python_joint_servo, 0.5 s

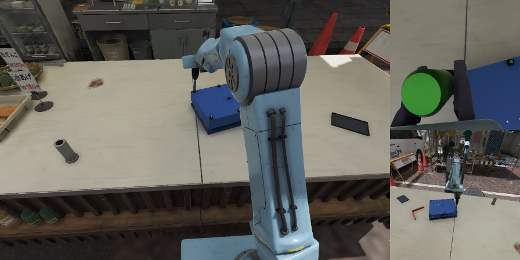R joints -17 29 -10 89 54 5 126, 749 123 250, 85 14 -51, 18 -98 2, 30. Torso joints 378. Base. Camera 20 181 606, 69 -4 -72, -6 -100 0
arm.servo_j([-0.289, 0.510, -0.167, 1.554, 0.942, 0.088, 2.202])
arm.gripper.move(0.030)
torso.move(0.378)
base.move(0.000, 0.000, 0.000)

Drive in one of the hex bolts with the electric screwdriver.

arm.servo_j([-0.225, 0.508, -0.113, 1.547, 0.952, 0.138, 2.171])
arm.gripper.move(0.000)
